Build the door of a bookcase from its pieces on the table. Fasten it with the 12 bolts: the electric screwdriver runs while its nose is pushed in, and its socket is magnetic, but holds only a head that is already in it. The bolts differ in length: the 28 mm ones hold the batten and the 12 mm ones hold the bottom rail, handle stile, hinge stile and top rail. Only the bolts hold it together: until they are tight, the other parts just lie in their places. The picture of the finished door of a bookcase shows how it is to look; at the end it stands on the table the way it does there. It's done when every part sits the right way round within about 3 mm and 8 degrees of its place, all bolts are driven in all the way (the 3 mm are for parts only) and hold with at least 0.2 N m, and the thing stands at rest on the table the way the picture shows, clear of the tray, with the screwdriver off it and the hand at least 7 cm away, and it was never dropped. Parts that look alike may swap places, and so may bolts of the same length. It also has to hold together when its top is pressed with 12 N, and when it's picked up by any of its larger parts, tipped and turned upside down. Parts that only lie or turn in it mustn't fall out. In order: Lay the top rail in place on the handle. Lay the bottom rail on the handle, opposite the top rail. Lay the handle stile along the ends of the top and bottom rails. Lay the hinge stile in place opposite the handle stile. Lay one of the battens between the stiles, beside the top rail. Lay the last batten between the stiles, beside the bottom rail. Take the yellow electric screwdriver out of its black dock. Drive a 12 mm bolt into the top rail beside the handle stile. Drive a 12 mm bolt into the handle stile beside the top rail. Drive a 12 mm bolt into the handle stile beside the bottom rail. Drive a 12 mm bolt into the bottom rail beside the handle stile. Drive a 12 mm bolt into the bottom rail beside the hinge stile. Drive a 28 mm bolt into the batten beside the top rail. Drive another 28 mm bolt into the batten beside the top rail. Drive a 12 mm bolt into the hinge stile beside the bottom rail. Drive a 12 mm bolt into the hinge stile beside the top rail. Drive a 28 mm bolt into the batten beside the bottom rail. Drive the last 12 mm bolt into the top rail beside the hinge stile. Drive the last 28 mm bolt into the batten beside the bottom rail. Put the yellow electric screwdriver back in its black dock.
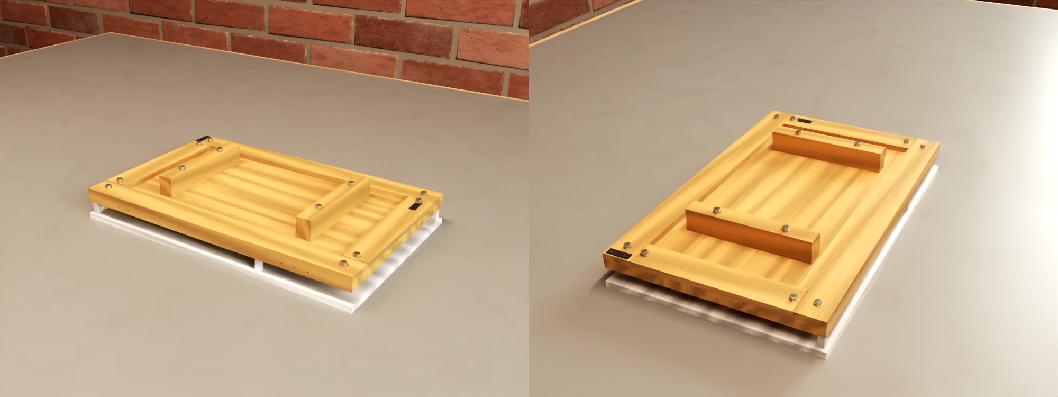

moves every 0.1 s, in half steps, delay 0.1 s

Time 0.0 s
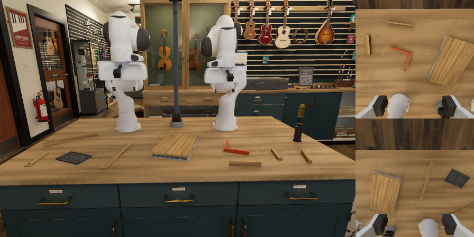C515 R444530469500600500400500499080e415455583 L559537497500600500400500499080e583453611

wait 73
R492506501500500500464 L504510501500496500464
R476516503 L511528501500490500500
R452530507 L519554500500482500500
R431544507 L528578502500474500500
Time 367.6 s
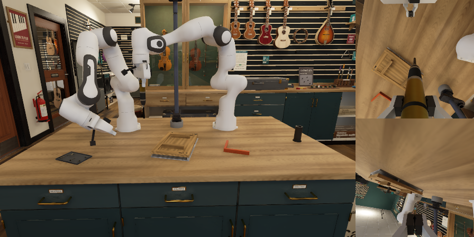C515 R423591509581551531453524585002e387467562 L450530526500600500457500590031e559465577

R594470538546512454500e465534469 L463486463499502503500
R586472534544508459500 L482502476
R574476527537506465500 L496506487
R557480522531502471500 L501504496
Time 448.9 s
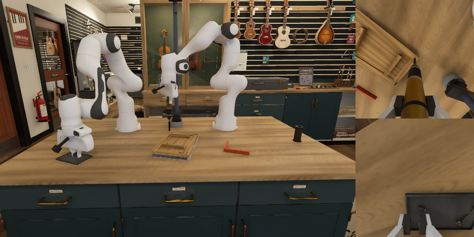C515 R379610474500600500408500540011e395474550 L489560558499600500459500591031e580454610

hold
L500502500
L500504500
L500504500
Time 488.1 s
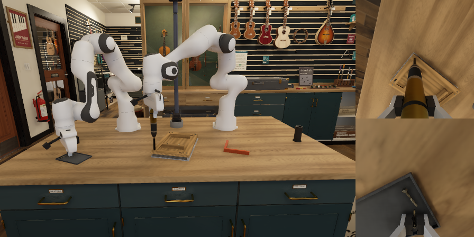C515 R359617494500600500436500577002e388474552 L472565490499600500456500590031e560473561

L500474500500490500500
L501448502
L501450502
L500470500
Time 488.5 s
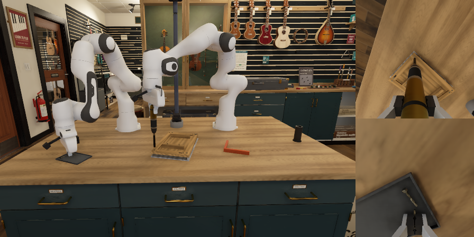C515 R359617494500600500436500577002e388474552 L472557490499600500452500588031e561470563

L500490500
hold
hold
hold
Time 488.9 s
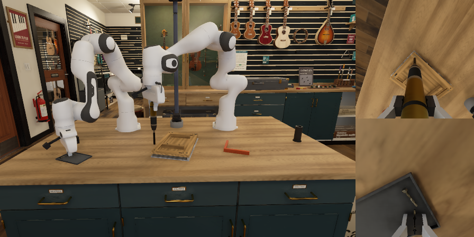C515 R359617494500600500436500577002e388474552 L472556490499600500452500588031e561470563

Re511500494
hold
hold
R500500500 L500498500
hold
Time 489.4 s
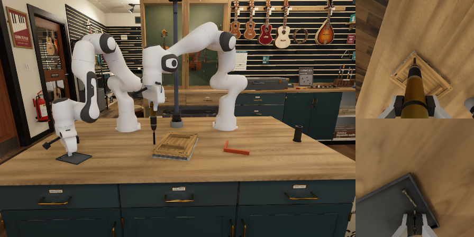C515 R359617494500600500436500577002e390474552 L472556490499600500452500588031e561470563

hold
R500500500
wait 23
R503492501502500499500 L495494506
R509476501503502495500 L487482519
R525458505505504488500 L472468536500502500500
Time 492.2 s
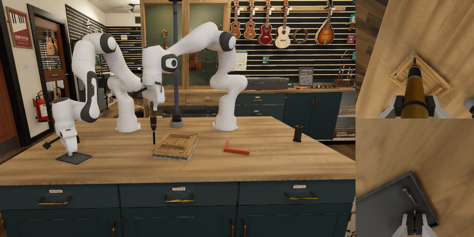C515 R360615494501600501436500577002e390473553 L471555492499600500452499588031e561470564

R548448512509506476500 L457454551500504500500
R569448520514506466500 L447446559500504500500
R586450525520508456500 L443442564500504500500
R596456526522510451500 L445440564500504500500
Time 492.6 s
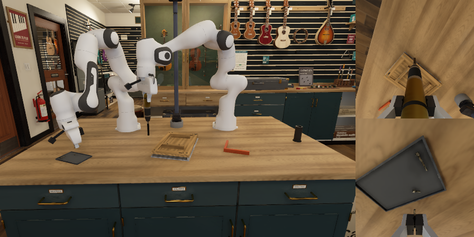C515 R373604498523597509441507580002e392466562 L460544504499600500455499589031e559468569

R601460527524510450500 L448438562500504500500
R604466530524510450500 L454440559500504500500
R602470531524510450500 L460448553500504500500
R602472531527508452500 L466460540500504500500
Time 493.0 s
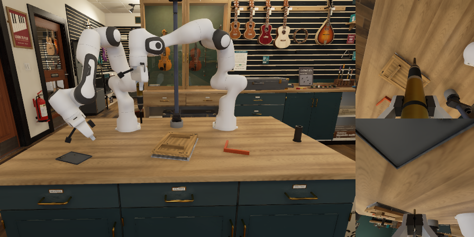C515 R398596505559578522452512587002e393464565 L449531518499600500457500590031e557467573

R603474533529508451500 L472476530
R603474533527508452500 L481490519500502500500
R602476531527506452500 L493502504
R601476529529506451500 L499506496
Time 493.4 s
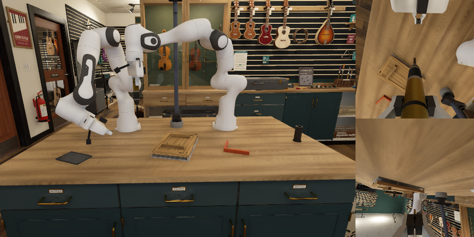C515 R417591511579553530459510591002e392466562 L446529521499600499459500591031e555468573

R601474529529506453500
R596474526528504456500
R589476522525502461500 L500498500
R575480518523502466500
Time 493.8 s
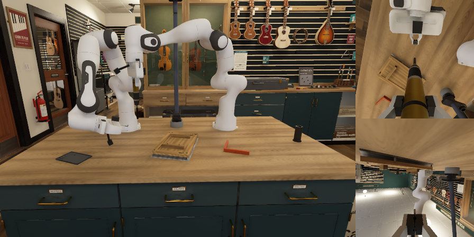C515 R437586516592519535463503593002e390471555 L446530520499600500459500591031e555468573

R559484515516502472500e484526476
R541488510512502479500
R525492505508502487500
R513496502504500492500
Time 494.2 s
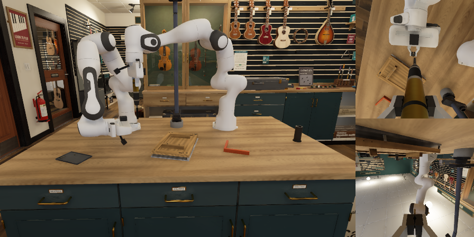C515 R447583518594501535465500594002e388475551 L446530520499600500458500591031e555468573

R504500501501500497500
hold
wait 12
L501502496
L505508488
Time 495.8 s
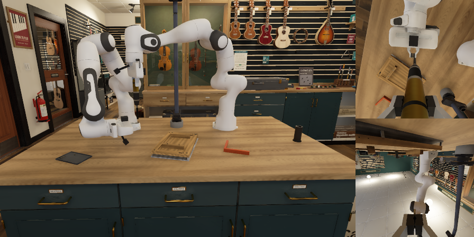C515 R448583518594500535465500594002e388475551 L446530520499600500459500591031e555468573

L507512487
R500498500 L504512492
L500510500
L500508500
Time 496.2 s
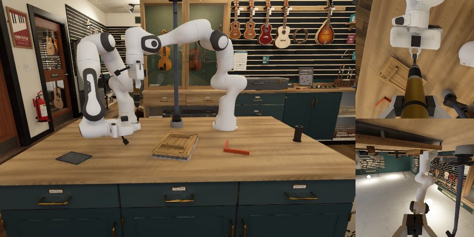C515 R447583518594500535465500594002e388475551 L447533518499600500459500591031e555469572

hold
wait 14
L502502499
L502498499
hold
